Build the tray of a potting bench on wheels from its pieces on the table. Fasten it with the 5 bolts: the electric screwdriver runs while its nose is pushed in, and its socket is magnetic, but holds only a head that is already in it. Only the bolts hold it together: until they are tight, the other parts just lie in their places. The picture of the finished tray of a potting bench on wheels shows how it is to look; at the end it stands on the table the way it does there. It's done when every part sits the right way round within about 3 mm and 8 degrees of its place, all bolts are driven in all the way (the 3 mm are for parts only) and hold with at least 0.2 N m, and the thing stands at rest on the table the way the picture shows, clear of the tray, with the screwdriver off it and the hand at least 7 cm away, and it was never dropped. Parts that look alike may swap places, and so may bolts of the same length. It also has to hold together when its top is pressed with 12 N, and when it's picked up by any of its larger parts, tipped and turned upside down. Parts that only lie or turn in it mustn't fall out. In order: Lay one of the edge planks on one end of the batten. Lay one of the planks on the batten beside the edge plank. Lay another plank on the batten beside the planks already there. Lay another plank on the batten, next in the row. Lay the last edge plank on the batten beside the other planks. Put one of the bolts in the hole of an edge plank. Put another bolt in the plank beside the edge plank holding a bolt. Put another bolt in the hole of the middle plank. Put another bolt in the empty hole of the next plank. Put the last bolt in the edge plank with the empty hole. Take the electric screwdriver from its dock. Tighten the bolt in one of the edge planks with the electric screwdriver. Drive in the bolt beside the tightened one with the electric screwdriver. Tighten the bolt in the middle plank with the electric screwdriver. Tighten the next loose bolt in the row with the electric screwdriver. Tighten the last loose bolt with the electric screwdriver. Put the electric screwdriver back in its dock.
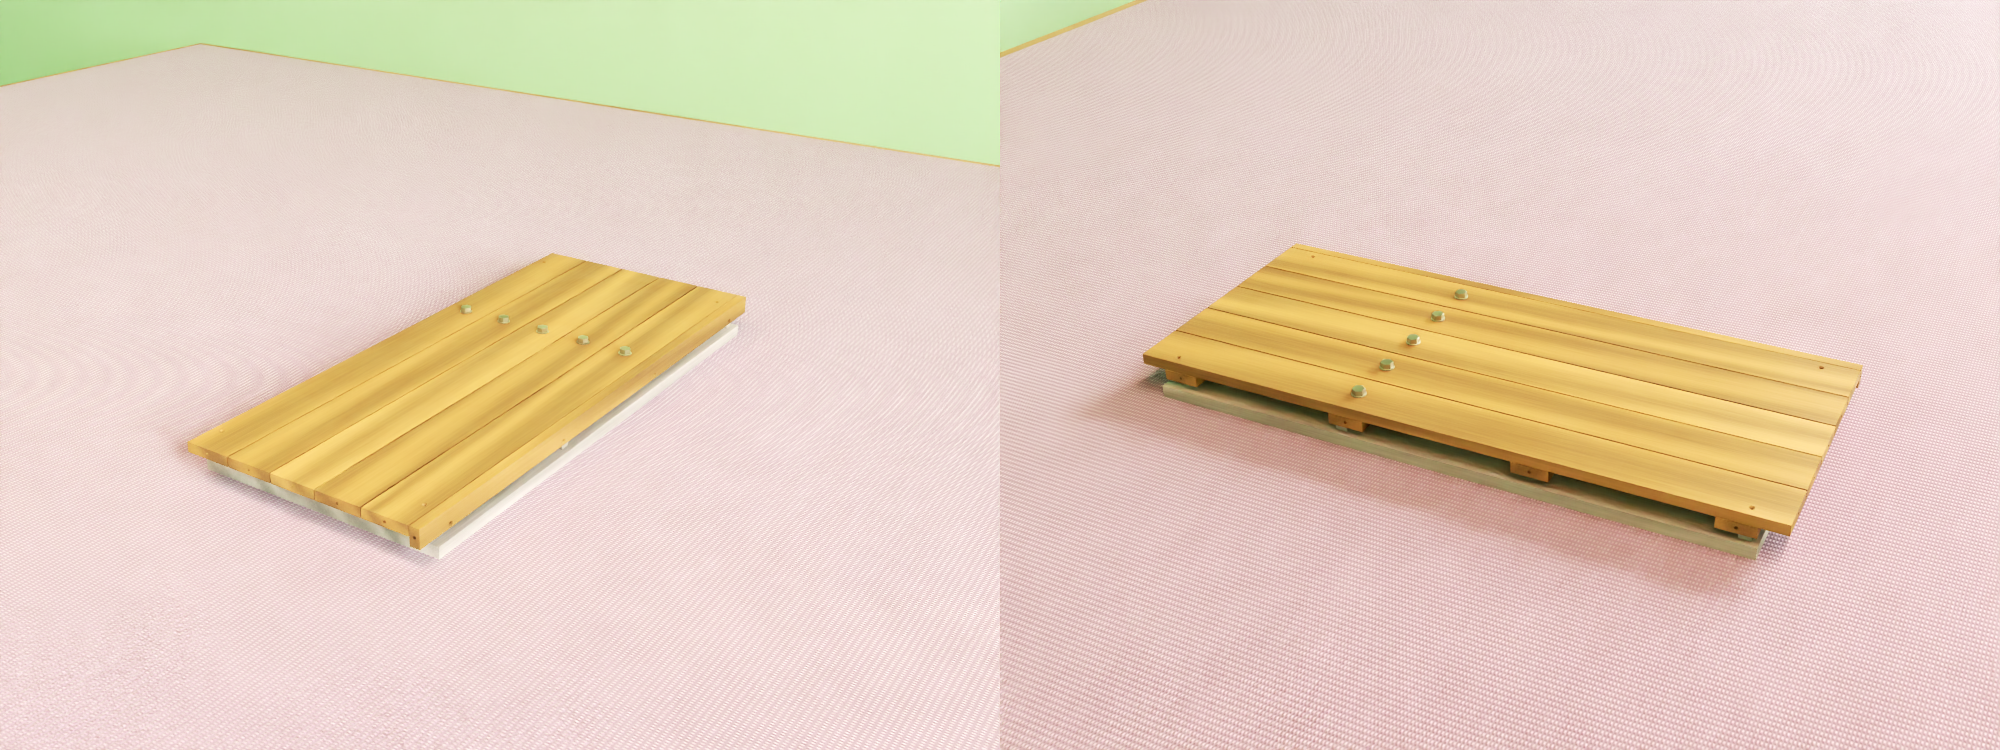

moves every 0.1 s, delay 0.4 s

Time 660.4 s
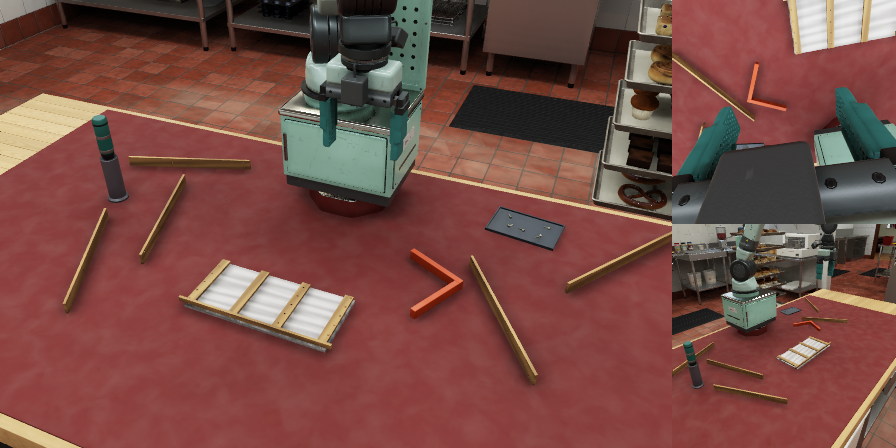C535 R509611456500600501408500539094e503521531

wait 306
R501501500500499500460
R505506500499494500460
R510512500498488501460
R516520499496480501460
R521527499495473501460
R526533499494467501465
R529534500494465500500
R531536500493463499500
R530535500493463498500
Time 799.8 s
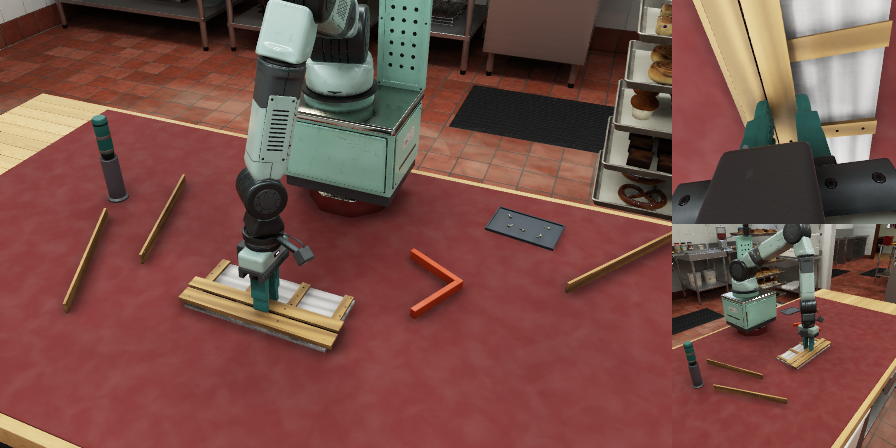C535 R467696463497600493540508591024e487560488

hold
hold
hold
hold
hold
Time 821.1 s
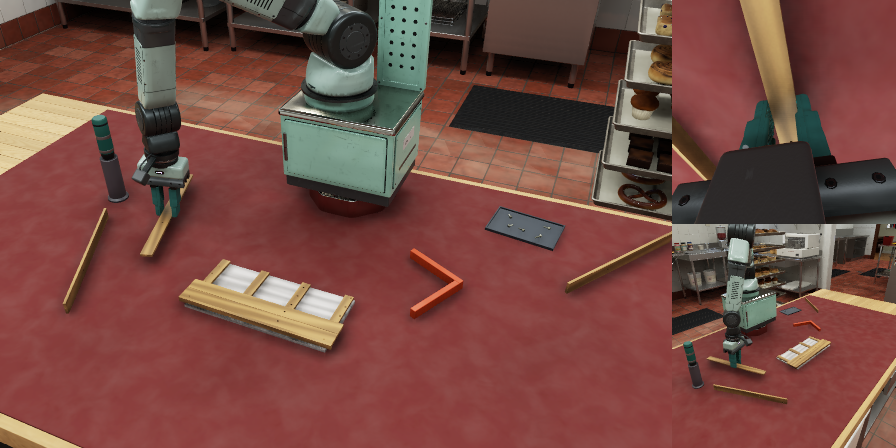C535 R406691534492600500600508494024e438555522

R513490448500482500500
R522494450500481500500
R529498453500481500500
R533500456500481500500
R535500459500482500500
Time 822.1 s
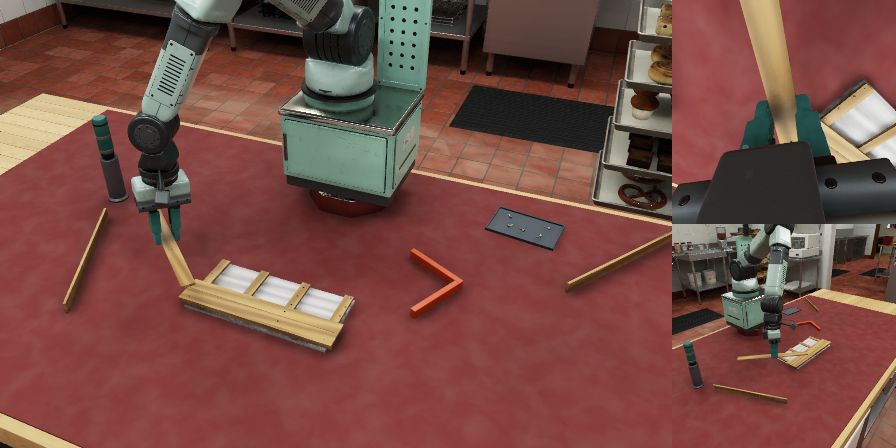C535 R421680488494600497586507550024e469552499

R550503477500481499500
R551505485500481500500
R552508493500482500500
R548512499500485500500
R536519502500489499500
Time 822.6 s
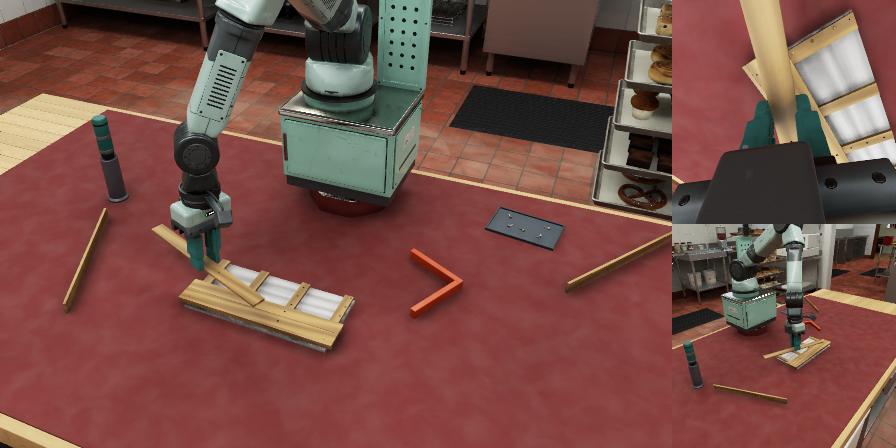C535 R444680471495600494565508576024e483550495

R523524502500493499500
R512523502500496500500
R505518501
hold
R499502500
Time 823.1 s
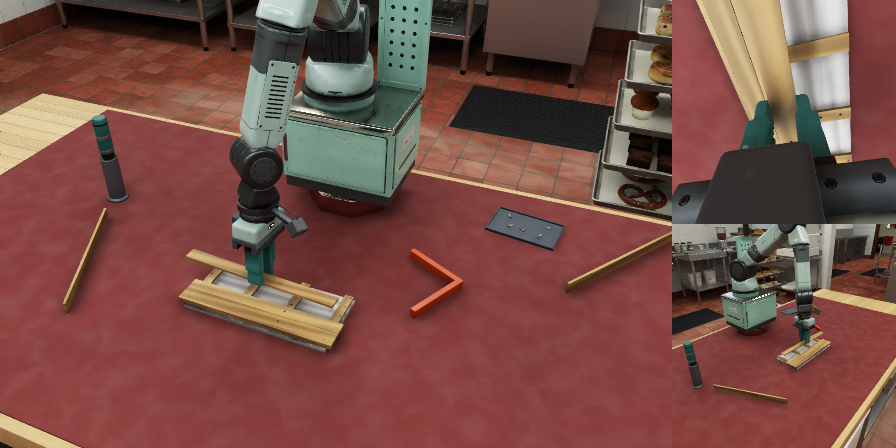C535 R468688469497600493541507591024e486552493

R500500500
hold
hold
hold
hold
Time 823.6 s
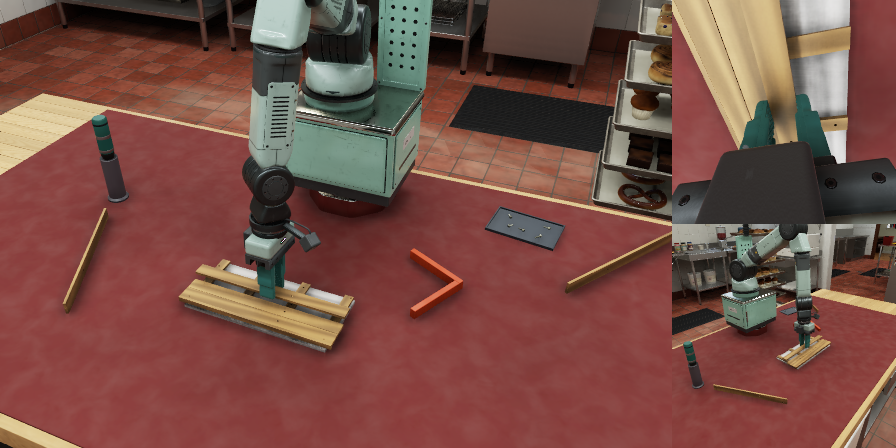C535 R469693469497600493540507591024e483555491

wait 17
R500501500
R500503500
R499504500
R499504500
R500504500
R500504500
hold
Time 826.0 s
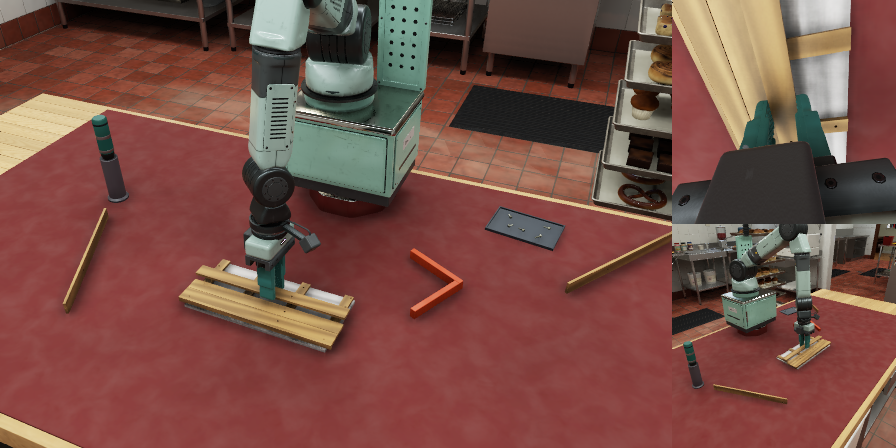C535 R469694469497600493540507591024e482556491

R500502499
hold
R500501499
R499501499
hold
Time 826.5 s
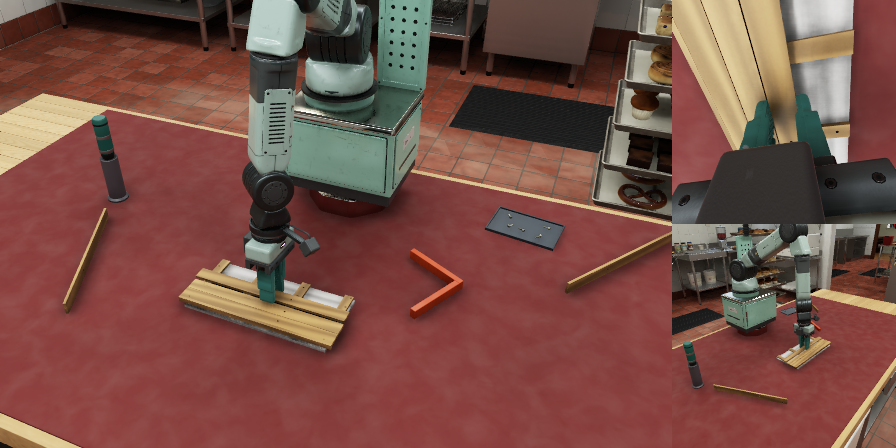C535 R469695469497600493540507591024e481558490

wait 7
R500500499500500500507
hold
R500500500
hold
hold
